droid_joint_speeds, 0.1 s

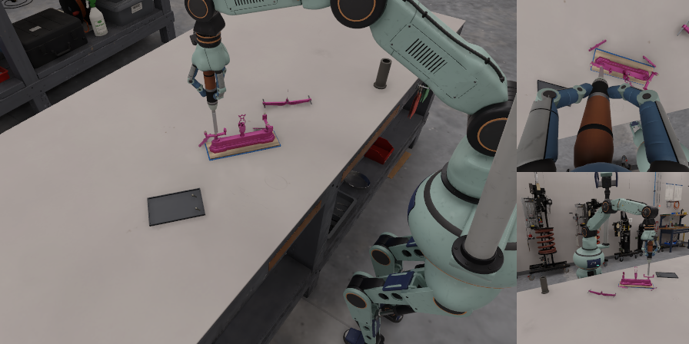R joints -14 44 54 -3 71 155, 620 154 217, 2 0 -100, -77 -64 -2, 22, tips 0 -25 144, 14 7 142, -14 7 142. Torso joints 253. Base. Camera -13 787 836, 42 -55 -73, -80 -60 -1

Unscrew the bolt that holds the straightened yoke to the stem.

[0.00, 0.03, -0.03, 0.00, 0.00, 0.00, 0.95, 0.000, 0.000, 0.000, 0.000, 0.000, 0.000, 0.000, 0.000, 0.000, 0.000, 0.000, 0.000, 0.00]
